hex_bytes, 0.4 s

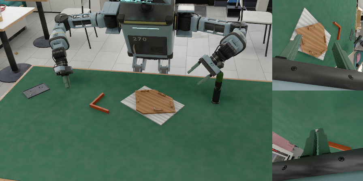R -452 924 1349, 23 76 -60, 42 48 77, 6. L 275 768 1165, -76 61 -20, -64 -67 38, 69. Base. Camera 1752, -2 59 81, 100 4 0

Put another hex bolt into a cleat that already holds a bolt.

3BD8939A085385E4C3FF88008008008008008005F6800800800
